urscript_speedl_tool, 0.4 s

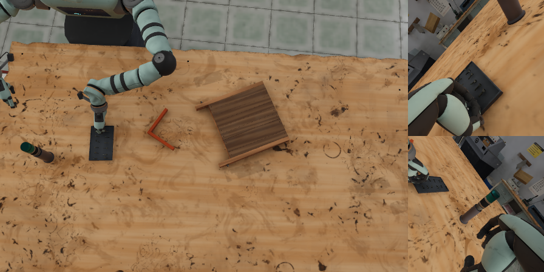R -710 1293 478, 1 100 0, 28 0 -96, 21, tips 14 16 90, 14 63 91, 5 37 63. L -417 1465 414, 0 100 -1, -1 1 100, 0, tips 14 -39 88, 16 -43 90, 6 -37 53. Base. Camera 1466, 1 97 25, 100 -1 0

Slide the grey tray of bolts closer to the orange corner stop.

speedl(in_tool([0.000, 0.000, 0.000, 0.00, 0.00, 0.00]), a=5) # right
rq_move(187) # right
set_thumb([0.000, 0.000, 0.000]) # right
set_index([0.000, 0.000, 0.000]) # right
set_middle([0.000, 0.000, 0.000]) # right
speedl(in_tool([-0.001, 0.058, -0.001, 0.00, 0.00, 0.00]), a=5) # left
rq_move(255) # left
set_thumb([0.000, 0.000, 0.000]) # left
set_index([0.000, 0.000, 0.000]) # left
set_middle([0.000, 0.000, 0.000]) # left
set_base([0.000, 0.000, 0.000])
